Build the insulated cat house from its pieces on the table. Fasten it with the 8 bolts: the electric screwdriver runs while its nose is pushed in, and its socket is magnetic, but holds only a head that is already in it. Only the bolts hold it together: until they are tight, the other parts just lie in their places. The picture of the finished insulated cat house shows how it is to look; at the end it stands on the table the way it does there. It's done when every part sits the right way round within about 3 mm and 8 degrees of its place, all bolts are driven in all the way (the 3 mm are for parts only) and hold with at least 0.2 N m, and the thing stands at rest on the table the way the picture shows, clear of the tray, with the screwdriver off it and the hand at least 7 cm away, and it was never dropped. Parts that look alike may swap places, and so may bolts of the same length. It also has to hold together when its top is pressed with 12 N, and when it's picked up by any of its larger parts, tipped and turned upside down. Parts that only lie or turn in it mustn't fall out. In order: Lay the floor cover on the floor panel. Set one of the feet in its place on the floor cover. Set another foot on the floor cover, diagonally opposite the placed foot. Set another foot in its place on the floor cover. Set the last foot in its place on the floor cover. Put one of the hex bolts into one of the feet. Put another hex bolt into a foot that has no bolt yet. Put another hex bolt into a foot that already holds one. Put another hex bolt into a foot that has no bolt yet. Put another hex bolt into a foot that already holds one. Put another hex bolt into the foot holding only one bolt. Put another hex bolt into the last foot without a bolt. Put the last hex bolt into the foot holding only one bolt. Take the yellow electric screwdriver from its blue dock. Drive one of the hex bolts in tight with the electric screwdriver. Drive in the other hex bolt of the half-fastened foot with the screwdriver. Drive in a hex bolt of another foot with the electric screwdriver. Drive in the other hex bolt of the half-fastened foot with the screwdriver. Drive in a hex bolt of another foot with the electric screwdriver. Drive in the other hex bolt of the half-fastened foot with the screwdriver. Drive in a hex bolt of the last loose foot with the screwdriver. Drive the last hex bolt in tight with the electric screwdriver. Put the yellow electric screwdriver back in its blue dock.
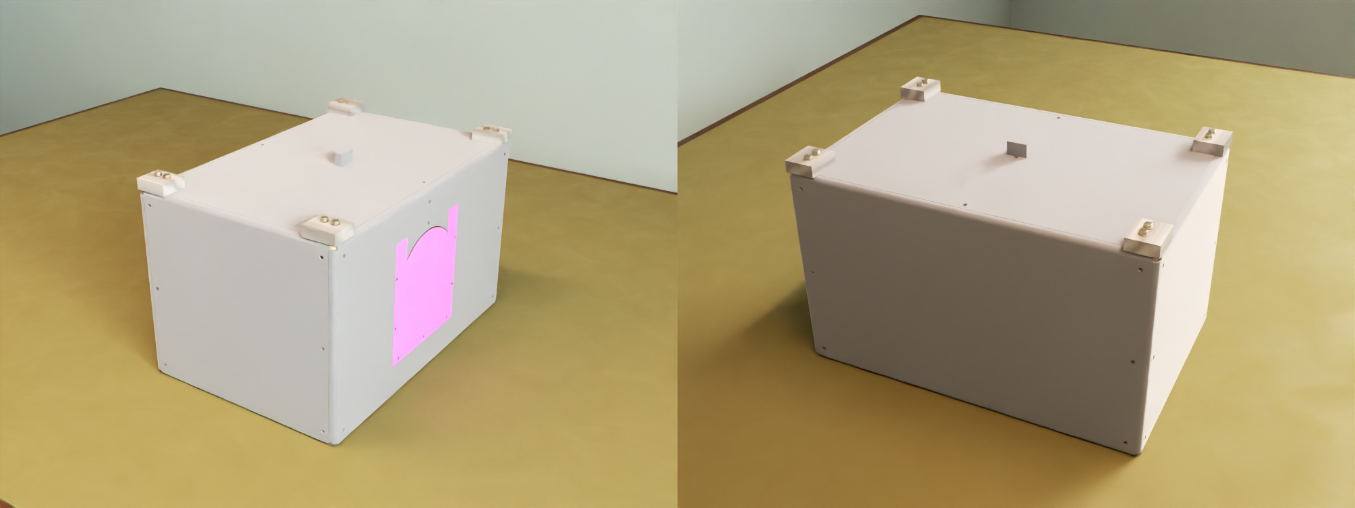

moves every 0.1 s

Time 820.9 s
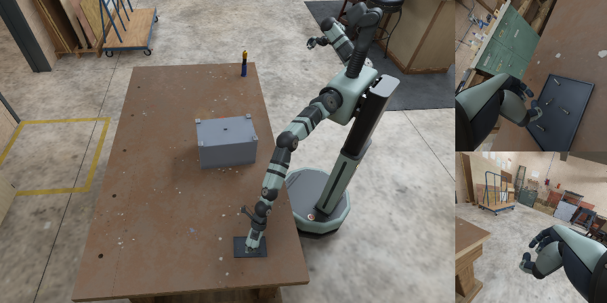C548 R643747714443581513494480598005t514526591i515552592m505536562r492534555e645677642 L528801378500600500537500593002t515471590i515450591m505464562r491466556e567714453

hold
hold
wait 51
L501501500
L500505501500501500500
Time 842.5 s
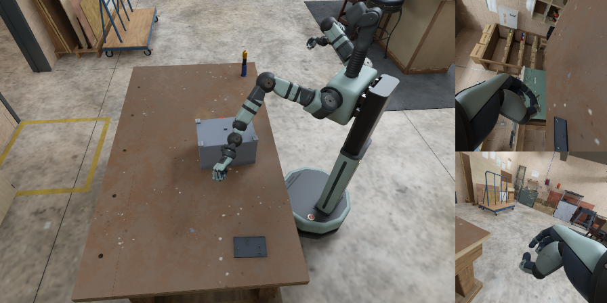C548 R643747714443581513495480598005t514526591i515552592m505536562r492534555e645677641 L495762440508583446573532560000t515466590i516456591m506463558r491465552e548683515

L480479548490508495500t499499500
L481481549490508495500
L482482549490508495500
L482482550490509495500
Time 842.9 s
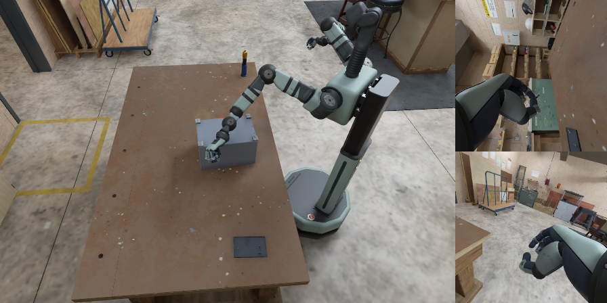C548 R643747714443581513495480598005t514526591i515552592m505536562r492534555e645677641 L488755458507575434581534548000t514466590i516455591m506463558r491465552e551684532

L481483550490509495500
L480484550490509495500
L480485550490509495500
L483486549490509495500
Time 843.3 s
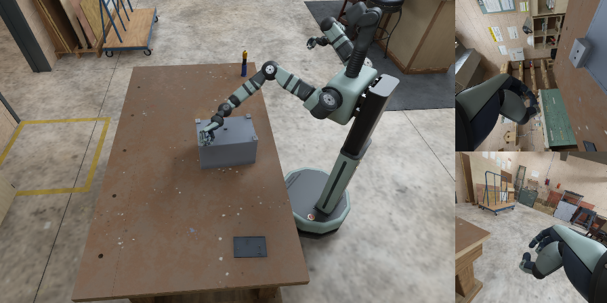C548 R643747714443581513495480598005t514526591i515552592m505536562r492534555e645677641 L478747482503563422590533529000t514466590i516455591m506463558r491465552e556688545

L486488546490509495500
L487489543490508495500
L487490539490508494500
L487492537491508494500
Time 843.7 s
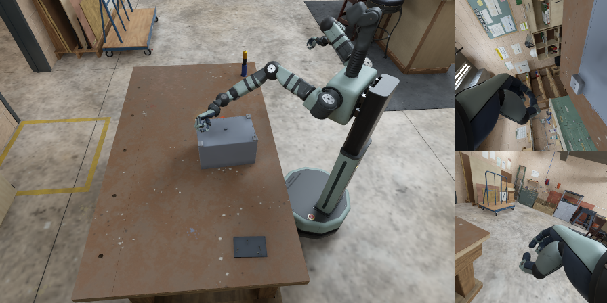C548 R643748714443581513495480598005t514526591i515552592m505536562r492534555e645677641 L472742499497551414595528514000t514466590i516455591m506463558r491465552e560693554

L487494536491509495500t501499500
L488496537491509495500
L490499537491509494500
L492501537491509494500t500499499
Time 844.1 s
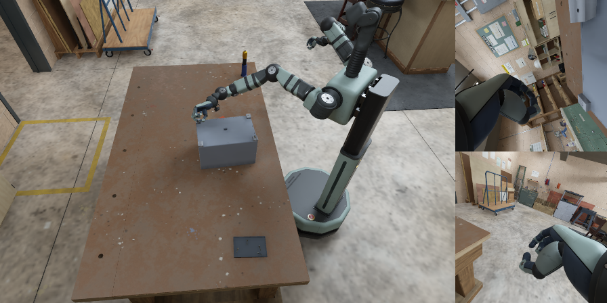C548 R643748714443581513495480598005t514526591i515552592m505536562r492534555e645677641 L467741515490540409598521498000t515466590i516455591m506463558r491465552e563699559

L493503537491509494500
L494507537491509493500
L495512536491510492500
L497518532491510493500
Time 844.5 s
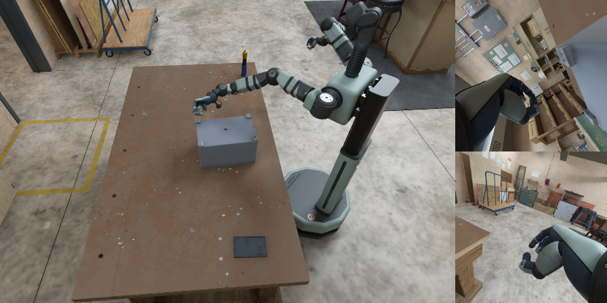C548 R643748714442581513495480598005t514526591i515552592m505536562r492534555e645677642 L464744531481529406598510483000t515466590i516455591m506463558r491465552e565707562

L499523526491509493500
L500525519493507494500
L501522511495505496500
L501517504498503498500
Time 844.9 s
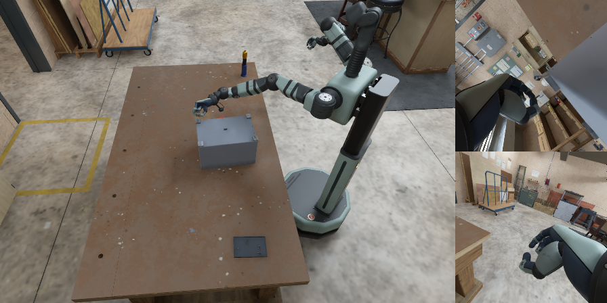C548 R643748714442581513494480598005t514526591i515552592m505536562r492534555e645677642 L464754538474522406596500473000t515466590i516455591m506463558r491465552e566716563

L501511500
L501506498
hold
L501500499
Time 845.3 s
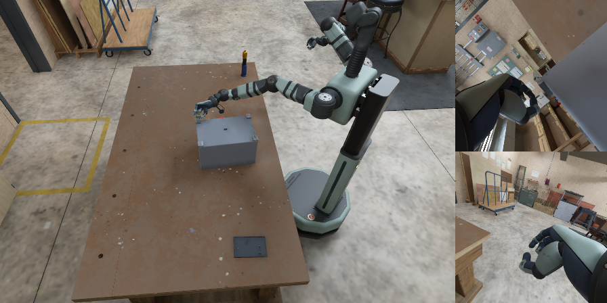C548 R643748714442581513495480598005t514526591i515552592m505536562r492534555e645677642 L463756539473522406596500473000t515466590i516455591m506463558r491465552e566718563

hold
hold
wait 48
L501502498503500500500
L501504498505500500500
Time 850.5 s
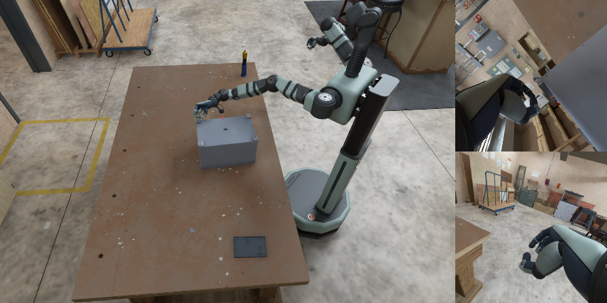C548 R643748714442581513494480598005t514526591i515552592m505536562r492534555e645677642 L463757539473524407596501473000t515466590i516455591m506463558r491465552e566718563

L502503498505500499500
L502502498504500499500
hold
L501500498
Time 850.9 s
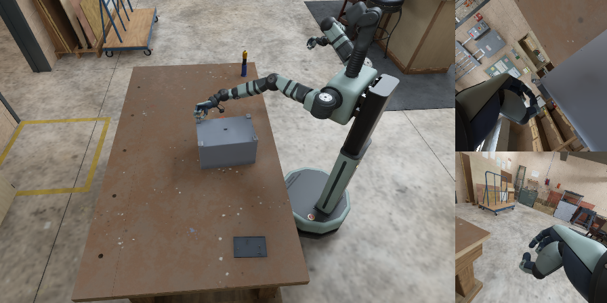C548 R643748714442581513494480598005t514526591i515552592m505536562r492534555e645677642 L464758539474529408596501473000t515466590i516455591m506463558r491465552e565716563

hold
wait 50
L501499499502500503500
L501499499505500508500
L501499499505500507500
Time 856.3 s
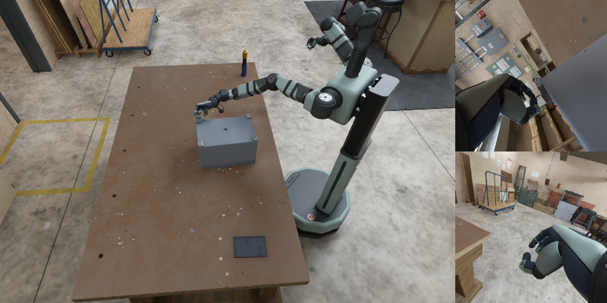C548 R643748714442581513494480598005t514526591i515552592m505536562r492534555e645677642 L464758539473530408596505473000t515466590i516455591m506463558r491465552e566716563

hold
hold
L501500498
hold
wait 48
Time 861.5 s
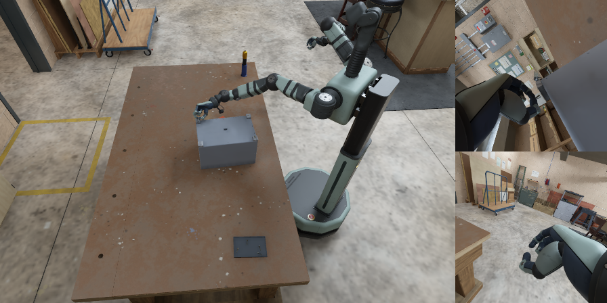C548 R643748714442581513494480598005t514526591i515552592m505536562r492534555e645677642 L464758539471531409596510473000t515466590i516455591m506463558r491465552e566716563

L501499499499500499500
L501499499498500498500
hold
L501500499500500499500
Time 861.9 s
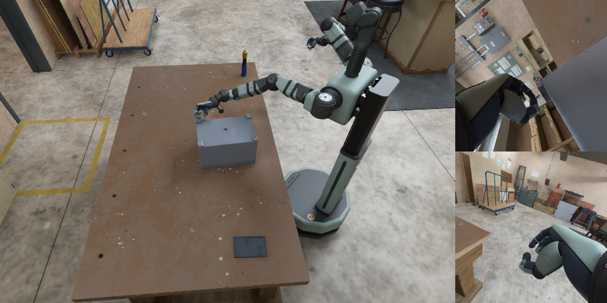C548 R643748714442581513494480598005t514526591i515552592m505536562r492534555e645677642 L464758539472530409596507473000t515466590i516455591m506463558r491465552e566716563

hold
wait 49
L501500498497500500500
L501500499494500501500
L501500499494500502500
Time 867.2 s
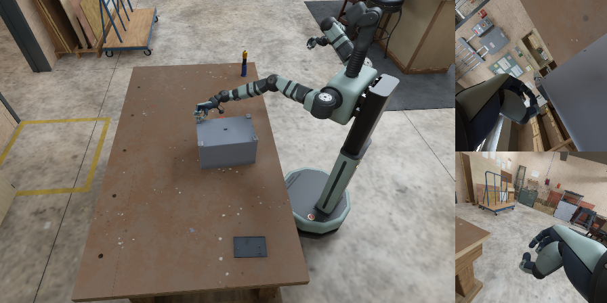C548 R643748714442581513495480598005t514526591i515552592m505536562r492534555e645677642 L464758539472528408596507473000t515466590i516455591m506463558r491465552e566718563

hold
L501499498499500500500
hold
hold
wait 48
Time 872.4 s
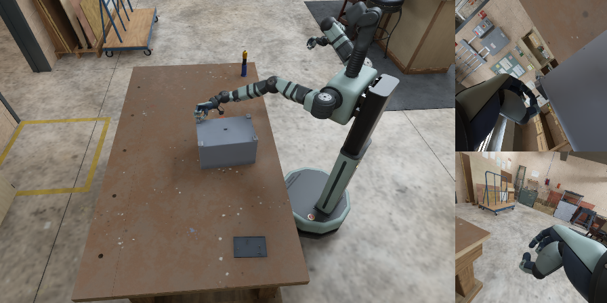C548 R643748714442581513494480598005t514526591i515552592m505536562r492534555e645677642 L464758539472524407596506472000t515466590i516455591m506463558r491465552e566720563

L501499499503500499500
L501498499507500498500
L501497498506500498500
L501499498503500499500
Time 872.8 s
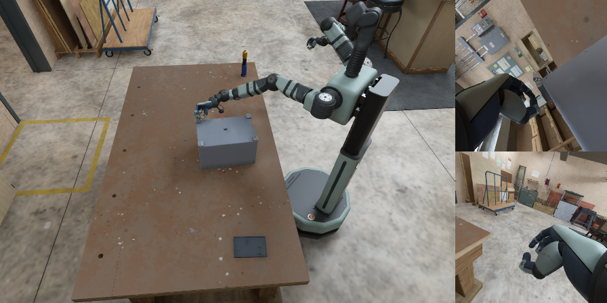C548 R643748714442581513494480598005t514526591i515552592m505536562r492534555e645677642 L464758539472530409596506473000t515466590i516455591m506463558r491465552e566716563

hold
hold
hold
hold
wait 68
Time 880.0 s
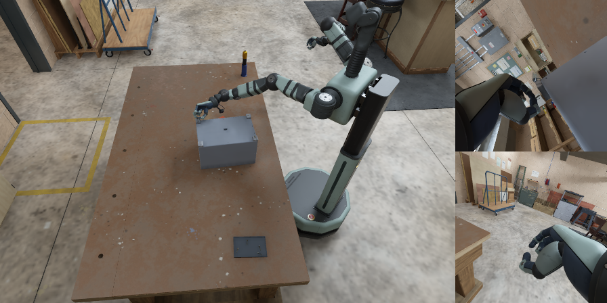C548 R643748714442581513494480598005t514526591i515552592m505536562r492534555e645677642 L464758539472531409596506473000t515466590i516455591m506463558r491465552e566716563

L501499499498500500500
L500499499496500501500
L500500499496500502500
L501500498
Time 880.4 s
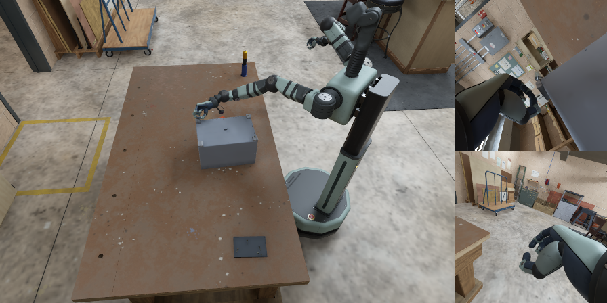C548 R643748714442581513495480598005t514526591i515552592m505536562r492534555e645677642 L463758539472526408596506473000t515466590i516455591m506463558r491465552e566718563

hold
hold
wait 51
R501501499 L501502498
R501505499 L501505498
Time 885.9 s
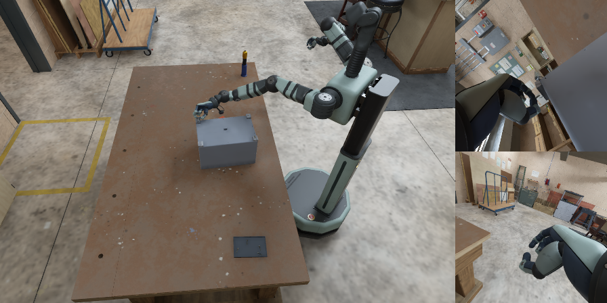C548 R643748714442581513494480598005t514526591i515552592m505536562r492534555e645677642 L464759539472526408596507473000t515466590i516455591m506463558r491465552e566719563

R500506499e499509499 L501506499e500510500
hold
L501500499
R501497498
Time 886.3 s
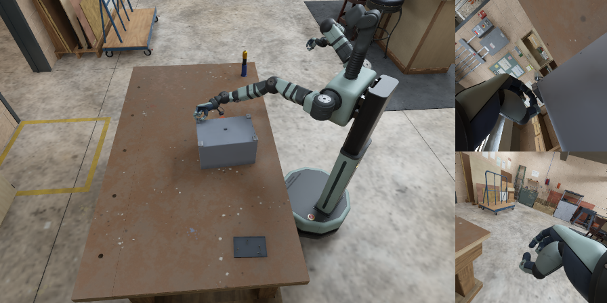C548 R643749714442581513495480598005t514526591i515552592m505536562r492534555e645679641 L464760539472526408596507473000t514466590i516456591m506463558r491465552e566721563

hold
hold
hold
hold
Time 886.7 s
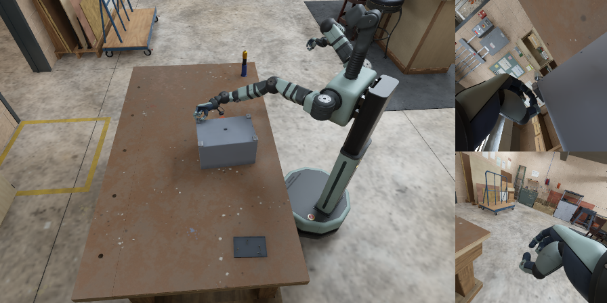C548 R643749714442581513495480598005t514526591i515552592m505536562r492534555e645679641 L464760539472526408596507473000t514466590i516456591m506463558r491465552e566721563

hold
hold
hold
hold
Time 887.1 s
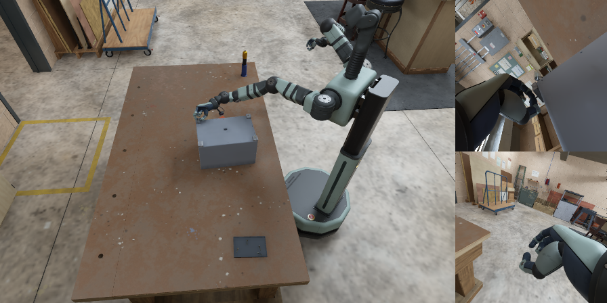C548 R643749714442581513494480598005t514526591i515552592m505536562r492534555e645679641 L464760539472526408596507473000t514466590i516456591m506463558r491465552e566721563

hold
hold
hold
hold
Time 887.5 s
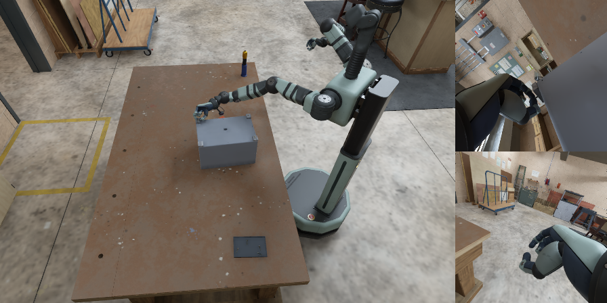C548 R643749714442581513495480598005t514526591i515552592m505536562r492534555e645679641 L464760539472526408596507473000t514466590i516456591m506463558r491465552e566721563

hold
hold
hold
hold
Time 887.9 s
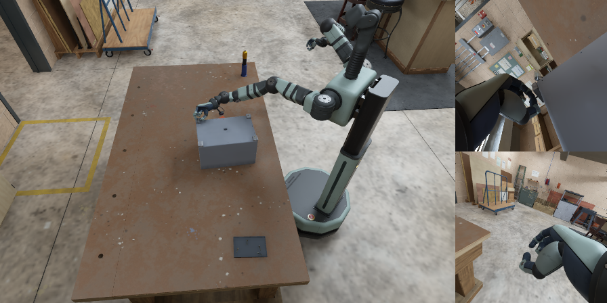C548 R643749714442581513495480598005t514526591i515552592m505536562r492534555e645679641 L464760539472526408596507473000t514466590i516456591m506463558r491465552e566721563

hold
hold
hold
hold
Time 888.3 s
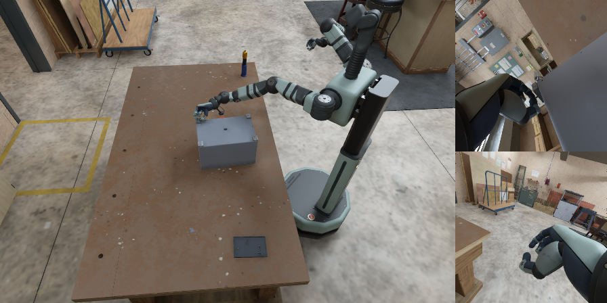C548 R643749714442581513494480598005t514526591i515552592m505536562r492534555e645679641 L464760539472526408596507473000t514466590i516456591m506463558r491465552e566721563

hold
hold
hold
hold
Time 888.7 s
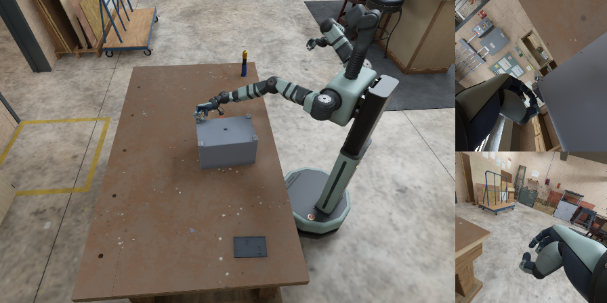C548 R643749714442581513494480598005t514526591i515552592m505536562r492534555e645679641 L464760539472526408596507473000t514466590i516456591m506463558r491465552e566721563

hold
hold
hold
hold
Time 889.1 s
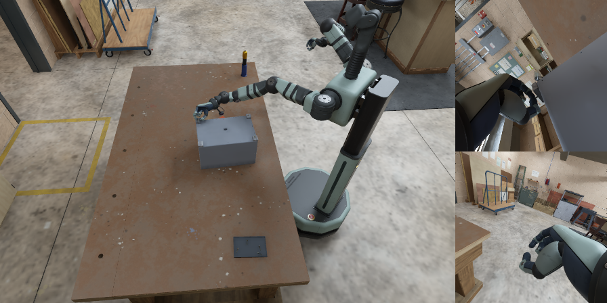C548 R643749714442581513494480598005t514526591i515552592m505536562r492534555e645679641 L464760539472526408596507473000t514466590i516456591m506463558r491465552e566721563

R501500499 L501500498
R501502499 L501501498
L501502499
hold
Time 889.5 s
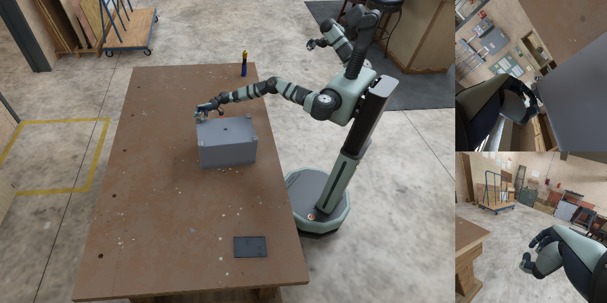C548 R643750714442581513494480598005t514526591i515552592m505536562r492534555e646679642 L464761539472526408596507473000t514466590i516456591m506463558r491465552e566721563

hold
hold
hold
hold
